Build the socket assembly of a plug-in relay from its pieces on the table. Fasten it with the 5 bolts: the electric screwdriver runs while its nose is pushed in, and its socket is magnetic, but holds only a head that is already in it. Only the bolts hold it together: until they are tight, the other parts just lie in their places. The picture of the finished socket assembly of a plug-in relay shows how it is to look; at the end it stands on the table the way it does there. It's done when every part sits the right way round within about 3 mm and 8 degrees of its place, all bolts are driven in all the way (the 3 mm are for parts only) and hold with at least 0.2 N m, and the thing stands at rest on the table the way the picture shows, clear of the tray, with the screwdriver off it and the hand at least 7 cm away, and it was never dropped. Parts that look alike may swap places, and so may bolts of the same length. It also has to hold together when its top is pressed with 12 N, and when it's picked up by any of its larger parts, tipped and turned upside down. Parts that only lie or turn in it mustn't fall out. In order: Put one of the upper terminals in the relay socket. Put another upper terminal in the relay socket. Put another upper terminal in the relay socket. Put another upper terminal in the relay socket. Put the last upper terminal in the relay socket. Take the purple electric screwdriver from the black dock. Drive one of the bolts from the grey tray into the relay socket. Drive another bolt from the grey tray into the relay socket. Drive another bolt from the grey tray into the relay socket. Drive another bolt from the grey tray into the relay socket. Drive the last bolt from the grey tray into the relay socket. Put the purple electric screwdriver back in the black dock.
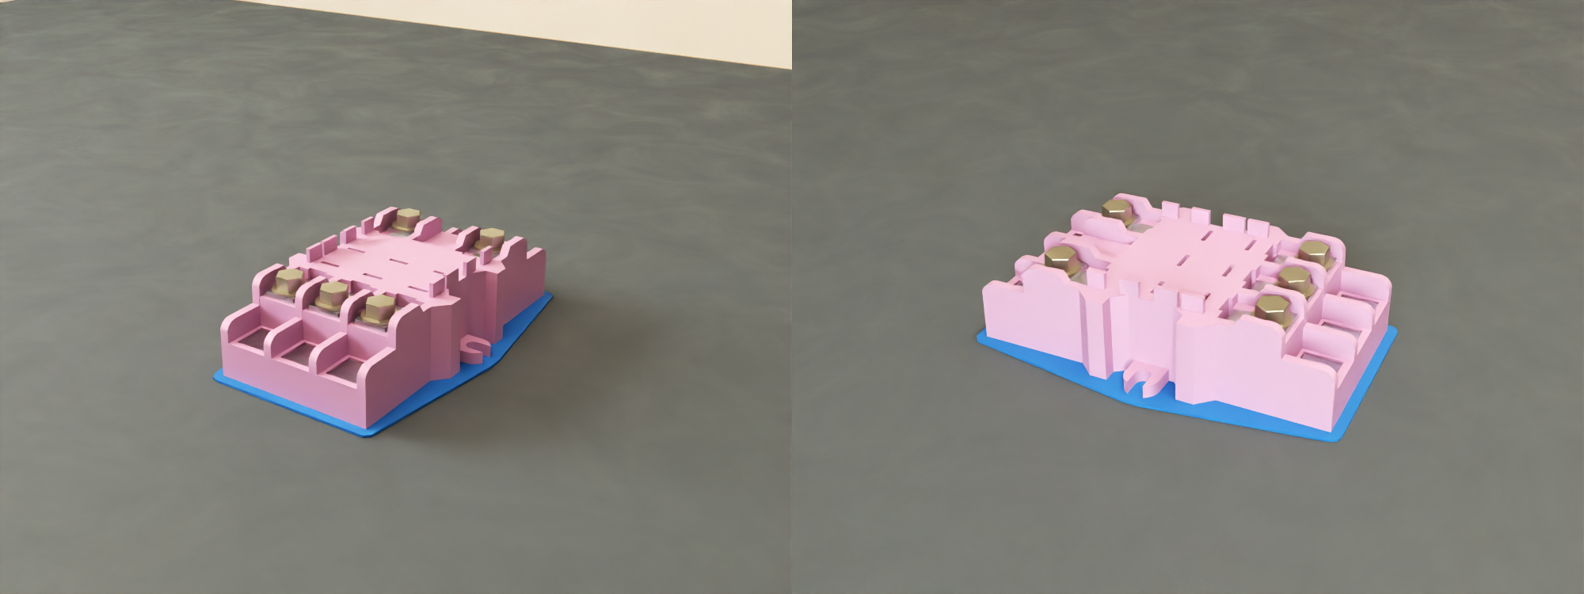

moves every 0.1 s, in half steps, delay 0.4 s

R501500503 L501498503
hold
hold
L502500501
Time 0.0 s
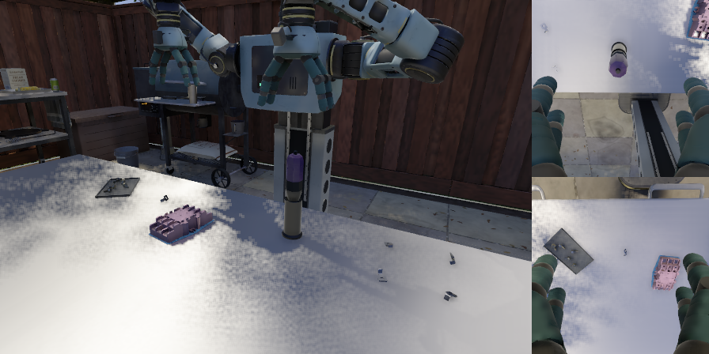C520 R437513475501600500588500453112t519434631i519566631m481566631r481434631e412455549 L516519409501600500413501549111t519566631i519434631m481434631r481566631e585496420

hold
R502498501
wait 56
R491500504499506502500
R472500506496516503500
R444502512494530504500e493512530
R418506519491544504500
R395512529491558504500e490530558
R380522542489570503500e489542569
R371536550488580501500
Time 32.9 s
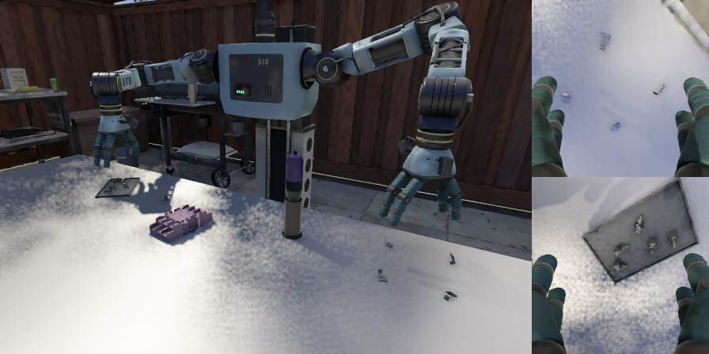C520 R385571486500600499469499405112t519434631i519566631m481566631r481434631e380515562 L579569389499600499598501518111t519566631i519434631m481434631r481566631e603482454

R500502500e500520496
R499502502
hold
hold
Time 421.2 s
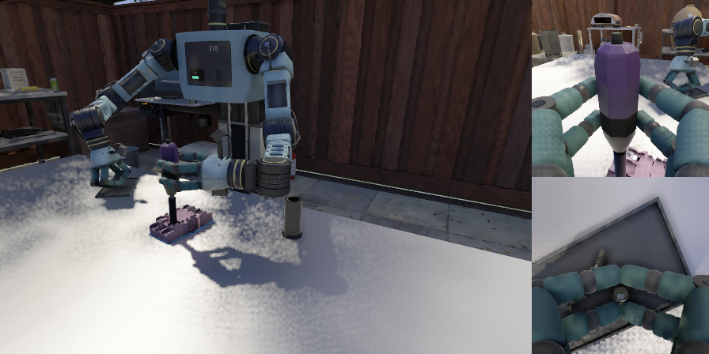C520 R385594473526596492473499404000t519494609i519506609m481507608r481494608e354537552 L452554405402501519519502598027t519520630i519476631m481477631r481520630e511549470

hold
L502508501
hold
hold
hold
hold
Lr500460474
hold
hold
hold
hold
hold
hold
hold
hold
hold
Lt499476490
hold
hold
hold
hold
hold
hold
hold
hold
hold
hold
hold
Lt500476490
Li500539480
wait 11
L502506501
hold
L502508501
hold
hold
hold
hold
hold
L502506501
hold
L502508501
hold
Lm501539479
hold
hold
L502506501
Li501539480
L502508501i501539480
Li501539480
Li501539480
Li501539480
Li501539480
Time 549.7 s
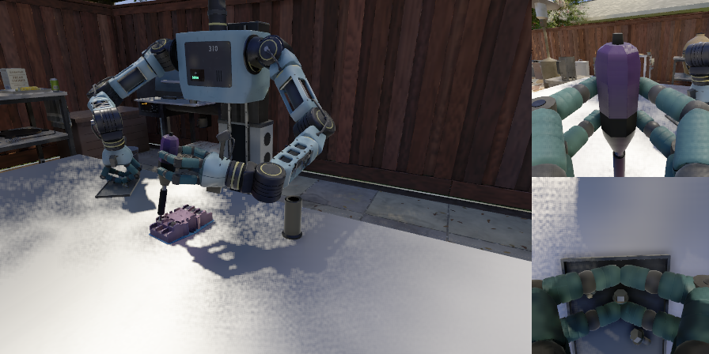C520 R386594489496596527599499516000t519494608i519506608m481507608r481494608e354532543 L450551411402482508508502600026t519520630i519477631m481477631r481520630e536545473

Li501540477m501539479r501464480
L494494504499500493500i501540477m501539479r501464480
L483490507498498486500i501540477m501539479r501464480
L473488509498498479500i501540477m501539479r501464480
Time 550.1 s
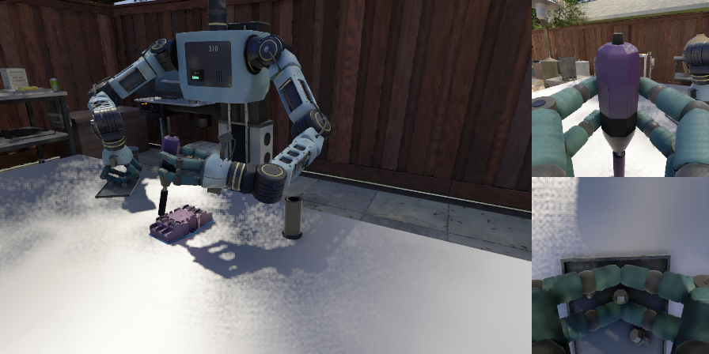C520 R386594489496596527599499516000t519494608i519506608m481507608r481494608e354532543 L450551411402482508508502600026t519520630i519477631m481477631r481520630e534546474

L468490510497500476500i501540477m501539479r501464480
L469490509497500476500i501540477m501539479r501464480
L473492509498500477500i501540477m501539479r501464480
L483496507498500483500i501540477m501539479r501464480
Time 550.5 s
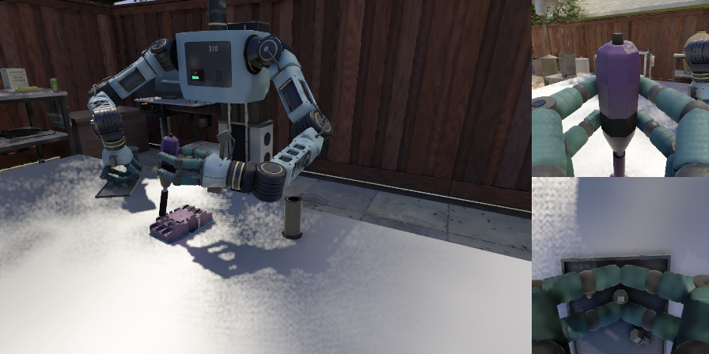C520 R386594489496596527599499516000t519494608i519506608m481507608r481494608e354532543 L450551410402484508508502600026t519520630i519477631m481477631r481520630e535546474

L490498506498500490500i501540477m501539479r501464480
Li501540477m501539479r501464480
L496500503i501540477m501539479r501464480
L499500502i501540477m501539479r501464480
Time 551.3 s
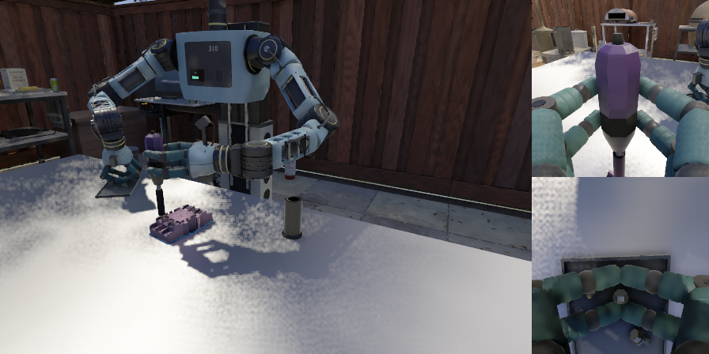C520 R386594489496596527599499516000t519494608i519506608m481507608r481494608e354532543 L443551412400504508508502600026t519520630i519477631m481477631r481520630e538542472

Li501540477m501539479r501464480
Li501540477m501539479r501464480
Li501540477m501539479r501464480
Li501540477m501539479r501464480
Li501540477m501539479r501464480
Li501540477m501539479r501464480
Li501540477m501539479r501464480
Li501540477m501539479r501464480
Li501540477m501539479r501464480
Li501540477m501539479r501464480
Li501540477m501539479r501464480
Li501540477m501539479r501464480
Li501540477m501539479r501464480
Li501540477m501539479r501464480
Li501540477m501539479r501464480
Li501540477m501539479r501464480
Li501540477m501539479r501464480
Li501540477m501539479r501464480
Li501540477m501539479r501464480
Li501540477m501539479r501464480
Li501540477m501539479r501464480
Li501540477m501539479r501464480
Li501540477m501539479r501464480
Li501540477m501539479r501464480
Li501540477m501539479r501464480
Li501540477m501539479r501464480
Li501540477m501539479r501464480
Li501540477m501539479r501464480
Li501540477m501539479r501464480
Li501540477m501539479r501464480
Li501540477m501539479r501464480
Li501540477m501539479r501464480
Li501540477m501539479r501464480
Li501540477m501539479r501464480
Li501540477m501539479r501464480
Li501540477m501539479r501464480
Li501540477m501539479r501464480
Li501540477m501539479r501464480
Li501540477m501539479r501464480
Li501540477m501539479r501464480
Li501540477m501539479r501464480
Li501540477m501539479r501464480
L499500502i501540477m501539479r501464480
L499502502i501540477m501539479r501464480
L499504502i501540477m501539479r501464480
L498504504i501540477m501539479r501464480
L500504504i501540477m501539479r501464480
L500504504i501540477m501539479r501464480
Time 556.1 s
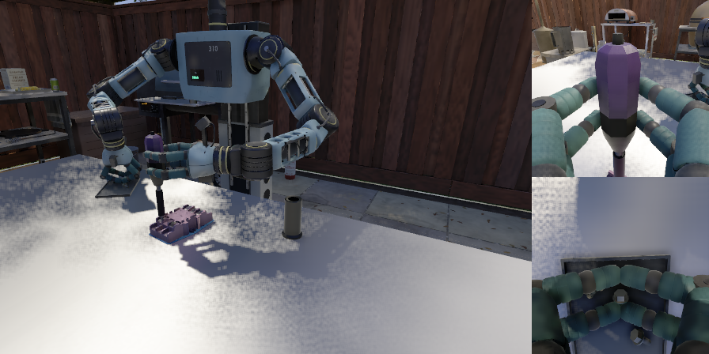C520 R386594489496596527599499516000t519494608i519506608m481507608r481494608e354532543 L443551412400504508508502600026t519520630i519477631m481477631r481520630e538542472

L501502503i501540477m501539479r501464480
Li501540477m501539478r501464480
Li501540477m501539478r501464480
Li501540477m501539479r501464480
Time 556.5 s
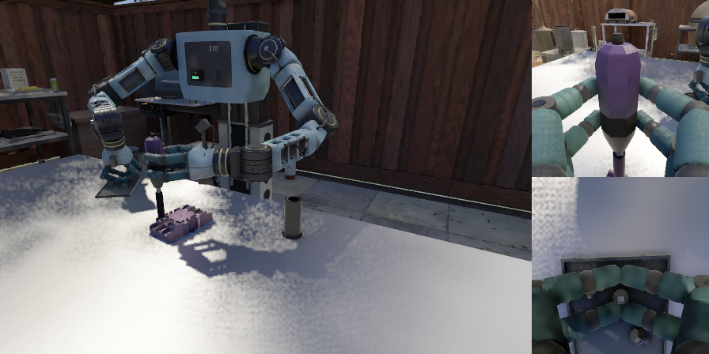C520 R386594489496596527599499516000t519494608i519506608m481507608r481494608e354532543 L443552412400504508508502600026t519520630i519477631m481477631r481520630e537543472

Li501540477m501539479r501464480
Li501540477m501539479r501464480
Li501540477m501539478r501464480
Li501540477m501539478r501464480
Li501540477m501539479r501464480
Li501540477m501539479r501464480
Li501540477m501539479r501464480
Li501540477m501539478r501464480
Li501540477m501539478r501464480
Li501540477m501539478r501464480
Li501540477m501539479r501464480
Lt499475489i501540477m501539479r501464480
Li501540477m501539478r501464480
Li501540477m501539478r501464480
Lt500475489i501540477m501539478r501464480
Li501540477m501539478r501464480
Li501540477m501539478r501464480
Li501540477m501539478r501464480
Li501540477m501539478r501464480
Li501540477m501539479r501464480
Li501540477m501539479r501464480
Li501540477m501539478r501464480
Li501540477m501539478r501464480
Li501540477m501539478r501464480
L499502502i501540477m501539478r501464480
L499506502i501540477m501539478r501464480
L499508502i501540477m501539479r501464480
L501508503i501540477m501539479r501464480
Li501540477r501464480
Li501540477m501539478r501464480
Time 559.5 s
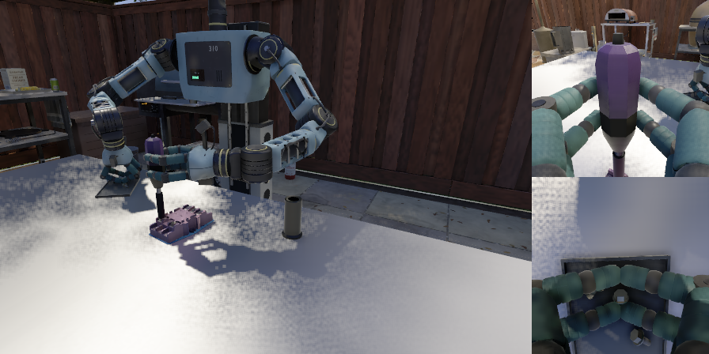C520 R386594489496596527599499516000t519494608i519506608m481507608r481494608e354532543 L443552412400504508508502600026t518520630i519477631m481477631r481520630e537543472

Li501540477m501539478r501464480
L499506502i501540477m501539478r501464480
Li501540477r501464480
Li501540477r501464480
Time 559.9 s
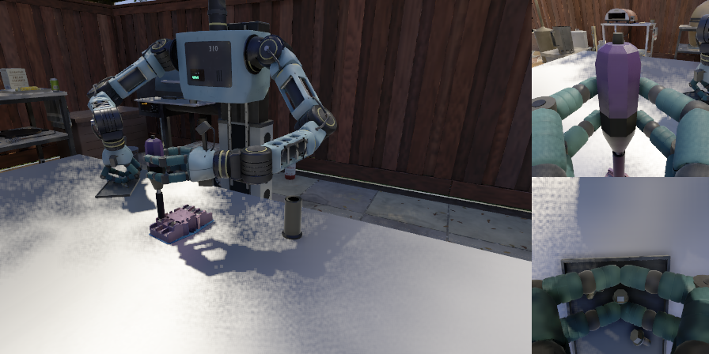C520 R386594489496596526599499516000t519494608i519506608m481507608r481494608e354532543 L443553412400504508508502600026t518520630i519477631m481477631r481520630e537543472

L501506503i501540477r501464480
Li501540477r501464480
Li501540477r501464480
Lr501464480
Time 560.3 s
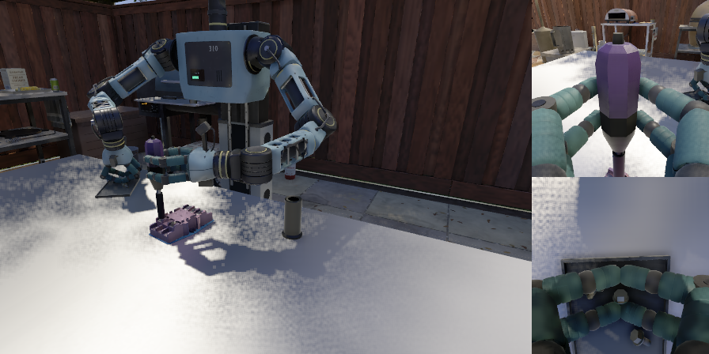C520 R386594489496596526599499516000t519494608i519506608m481507608r481494608e354532543 L443553412400504508508502600026t518520630i519477631m481477631r481520630e537543472

L499506502r501464480
hold
hold
hold
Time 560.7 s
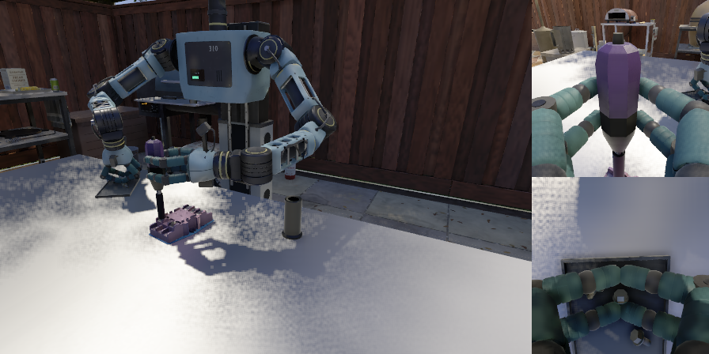C520 R386594489496596526599499516000t519494608i519506608m481507608r481494608e354532543 L443554412400504508508502600026t518520630i519477631m481477631r481520630e537543472

L501506503
hold
hold
hold
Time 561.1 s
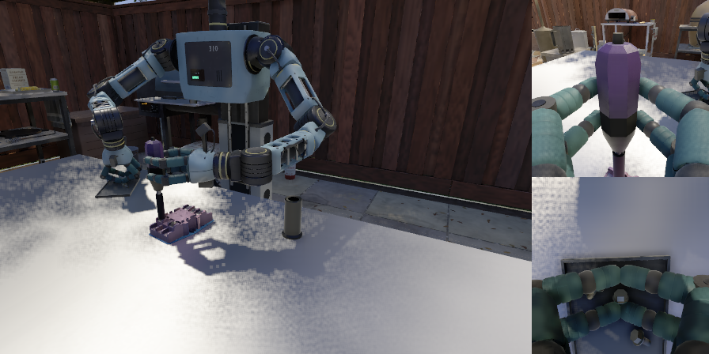C520 R386594489496596526599499516000t519494608i519506608m481507608r481494608e354532543 L443554412400504508508502600026t518520630i519477631m481477631r481520630e536543472

L499506502
hold
hold
L501506503
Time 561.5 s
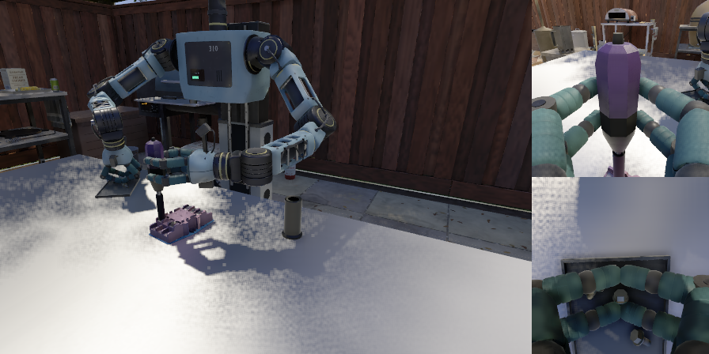C520 R386594489496596526599499516000t519494608i519506608m481507608r481494608e354532543 L443554412400504508508502600026t518520630i519477631m481477631r481520630e536543472

hold
hold
hold
L500506504t500474488m500538479
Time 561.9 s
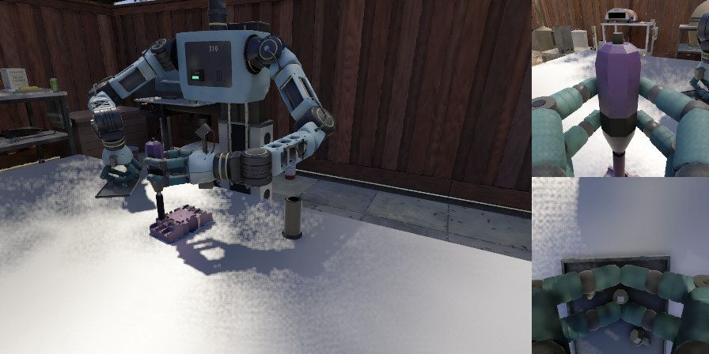C520 R386594489496596526599499516000t519494608i519506608m481507608r481494608e354532543 L443555412400504508508502600026t518520630i519477631m481477631r481520630e536544472

Li500538479m500537481r500462479
hold
L499506502m500537480
hold
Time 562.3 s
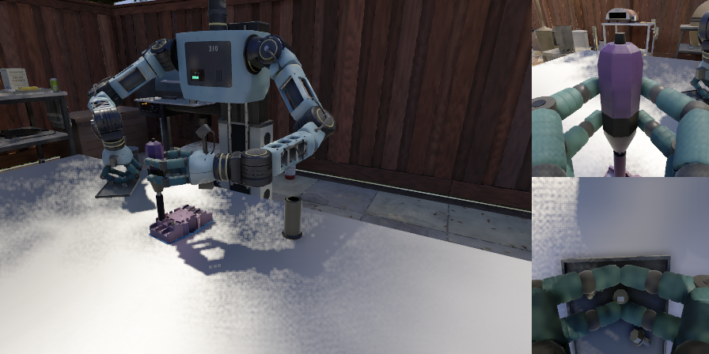C520 R386594489496596527599499516000t519494608i519506608m481507608r481494608e354532543 L443555412400504507507502600026t518521631i519478630m481478630r481521631e536544472

hold
hold
hold
hold
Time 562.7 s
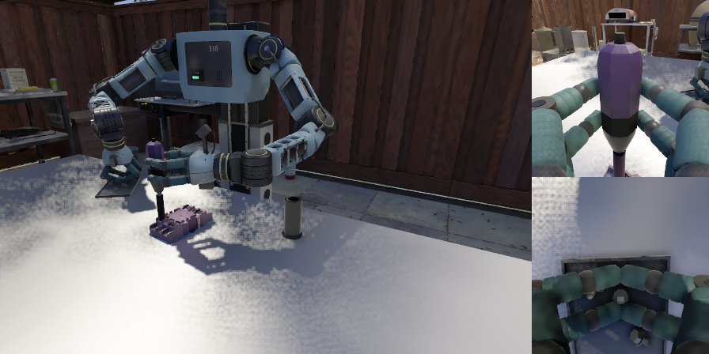C520 R386594489496596527599499516000t519494608i519506608m481507608r481494608e354532543 L443555412400504508508503600027t519521631i519478630m481478630r481521631e536544472

hold
hold
Le415568546
hold
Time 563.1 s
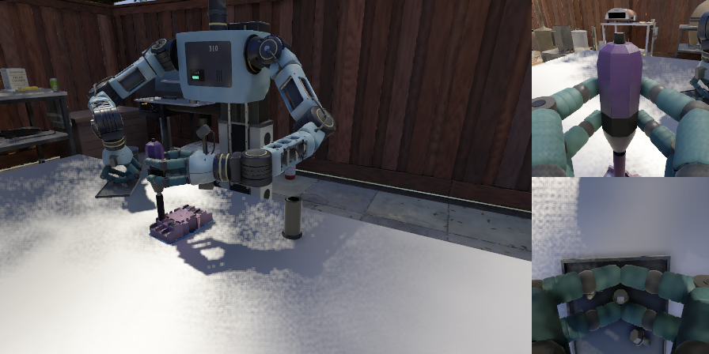C520 R386594489496596527599499516000t519494608i519506608m481507608r481494608e354532543 L443555412400504508508503600027t519521630i519478630m481478630r481521631e536544472

Lr500462478
hold
L500506504
hold
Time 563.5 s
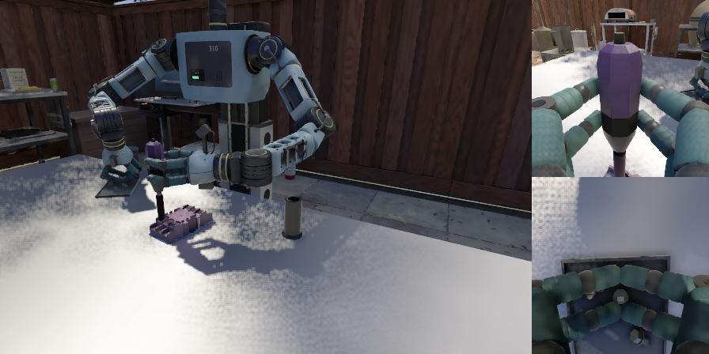C520 R386594489496596527599499516000t519494608i519506608m481507608r481494608e354532543 L442554412400503509509504600027t519521630i519478630m481478630r481521631e534546473

hold
hold
hold
hold
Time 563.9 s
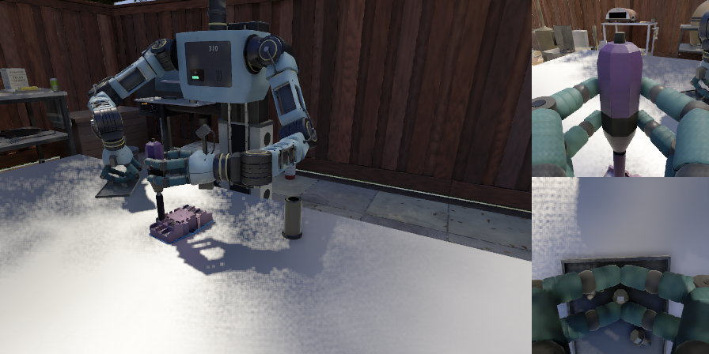C520 R386594489496596526599499516000t519494608i519506608m481507608r481494608e354532543 L443555412400504507507502600027t519521630i519478630m481478630r481521631e526552478

hold
hold
hold
hold
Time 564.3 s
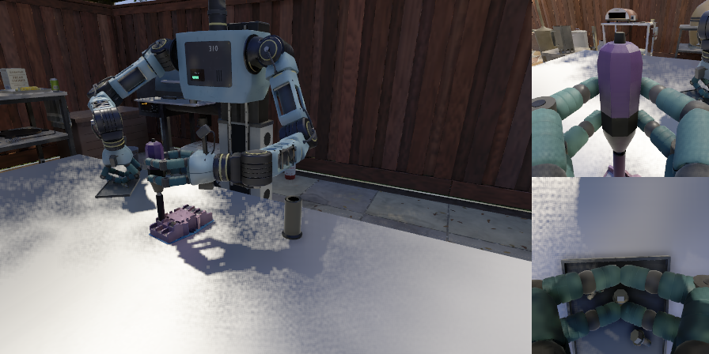C520 R386594489496596527599499516000t519494608i519506608m481507608r481494608e354532543 L443555412400504508508503600027t519521630i519478630m481478630r481521631e526552478

hold
hold
hold
hold
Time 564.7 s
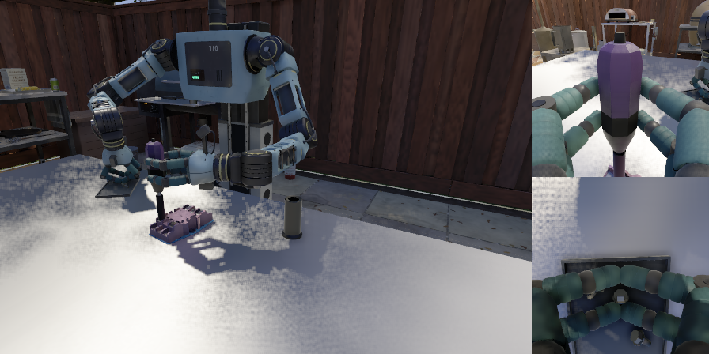C520 R386594489496596527599499516000t519494608i519506608m481507608r481494608e354532543 L443555412400504508508503600027t519521630i519478630m481478630r481521631e526552478

Lm500537481
Li500538479
hold
hold
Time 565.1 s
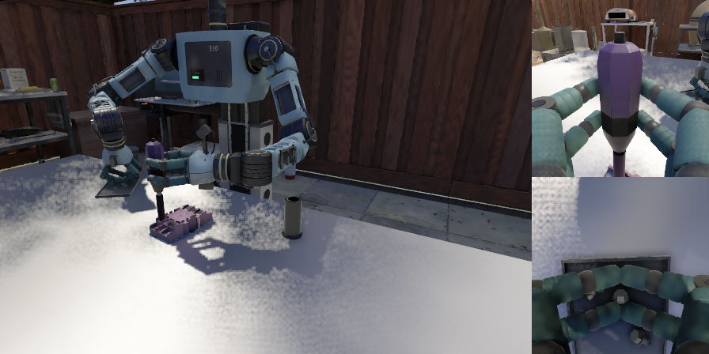C520 R386594489496596527599499516000t519494608i519506608m481507608r481494608e354532543 L443555412400504508508503600027t519521630i519478630m481478630r481521631e526552478

hold
hold
hold
hold
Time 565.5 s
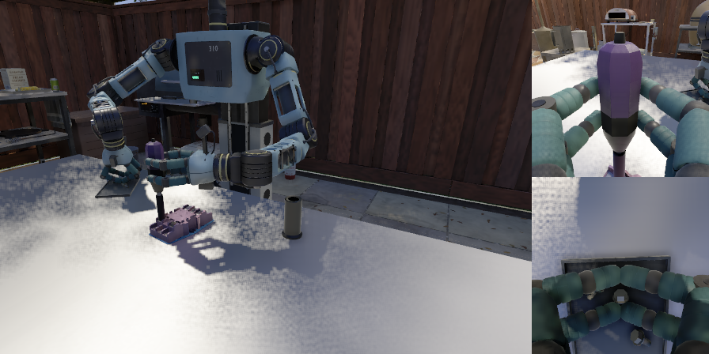C520 R386594489496596527599499516000t519494608i519506608m481507608r481494608e354532543 L443555412400504508508503600027t519521630i519477630m481478630r481520631e526552478

hold
Lt500473487
hold
hold
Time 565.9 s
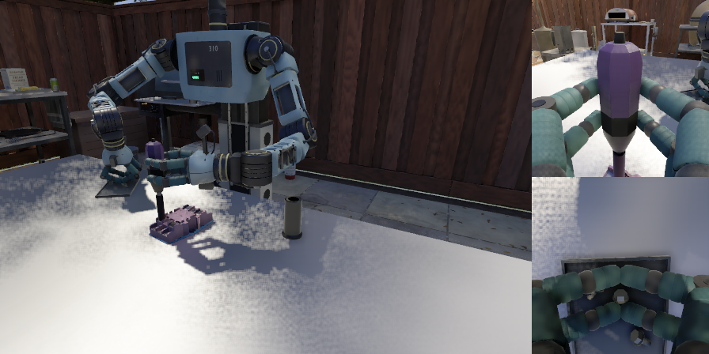C520 R386594489496596527599499516000t519494608i519506608m481507608r481494608e354532543 L443555412400504508508503600027t519520630i519477630m481478630r481520631e526552478

hold
hold
hold
hold
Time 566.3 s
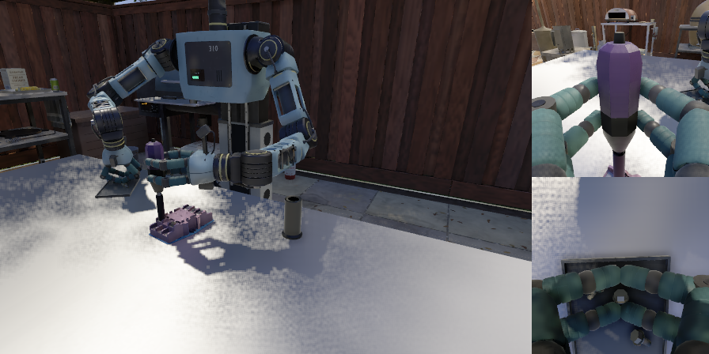C520 R386594489496596527599499516000t519494608i519506608m481507608r481494608e354532543 L443555412400504508508503600027t519520630i519477630m481478630r481520631e526552478

hold
hold
hold
hold
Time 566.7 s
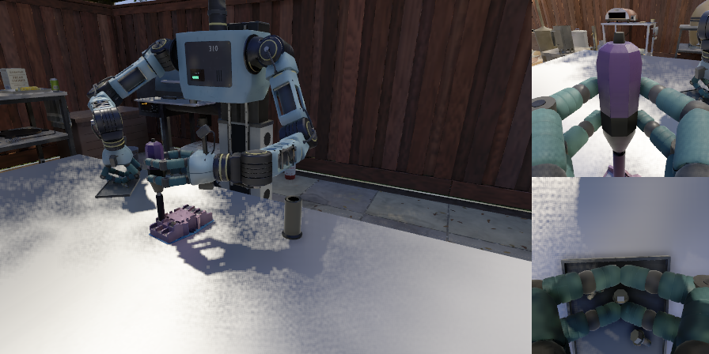C520 R386594489496596527599499516000t519494608i519506608m481507608r481494608e354532543 L443555412400504508508503600027t519520630i519477630m481477630r481520631e526552478

hold
hold
hold
hold
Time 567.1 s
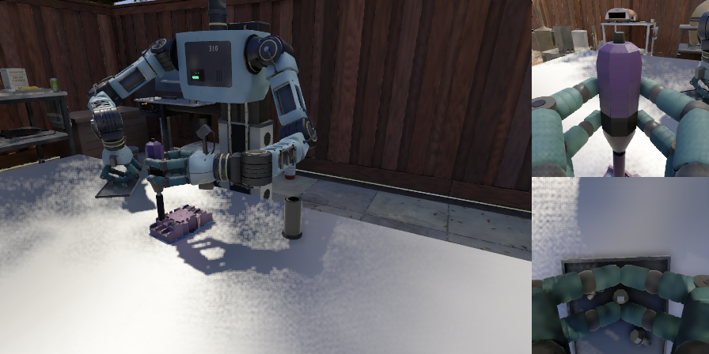C520 R386594489496596527599499516000t519494608i519506608m481507608r481494608e354532543 L443555412400504508508503600027t519520630i519477630m481477630r481520631e526552478

hold
hold
hold
hold
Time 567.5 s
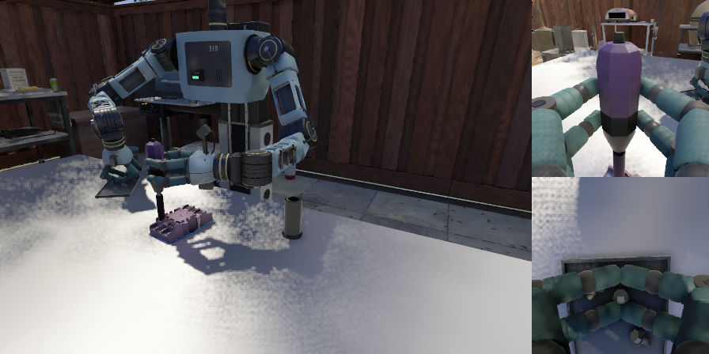C520 R386594489496596527599499516000t519494608i519506608m481507608r481494608e354532543 L443555412400504508508503600027t519520630i519477630m481477630r481520631e526552478

hold
hold
hold
hold
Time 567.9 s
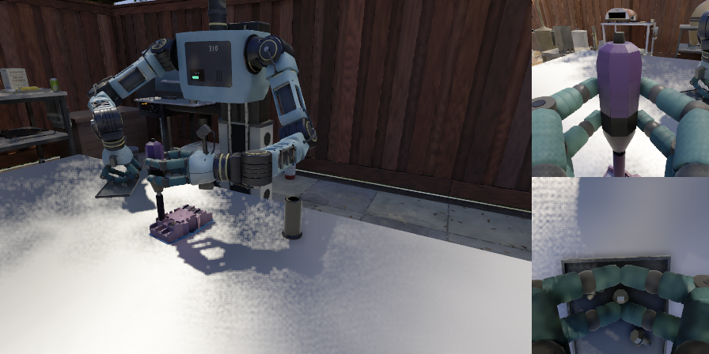C520 R386594489496596527599499516000t519494608i519506608m481507608r481494608e354532543 L443555412400504508508503600027t519520630i519477630m481477630r481520631e526552478

R500502500502508501500 L499498502
R503502499506518501500 L499488502
R503502499509532500500 L499478502
R503502499509542500500 L498472504
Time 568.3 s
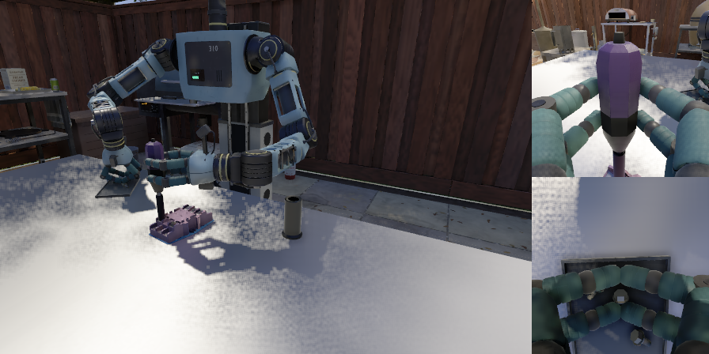C520 R386594489496596527599499516000t519494608i519506608m481507608r481494608e354532543 L443555412400504508508503600027t519520630i519477630m481477630r481520631e526552478

R503502499509550500500 L498466504
R504502500507552499500 L500464504r500462477
R503502499505554498500 L498464504
R504502497504554500500 L496462503500502500500
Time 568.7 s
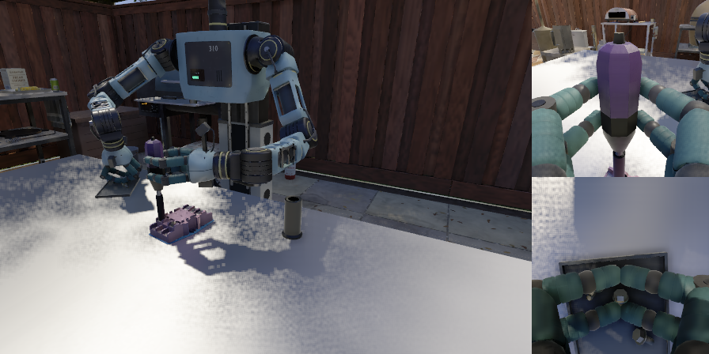C520 R386594488499596529600499508000t519494608i519506608m481507608r481494608e354533542 L442554412400504508508502600027t519520630i519477630m481477630r481520631e526552478

R502502496503554499500 L479468519497514492500
R502502496503552499500 L458478542497528480500
R500502496503554499500 L438492567493544470500m500538480r500463478
R500502496503554499500 L428502587490556463500
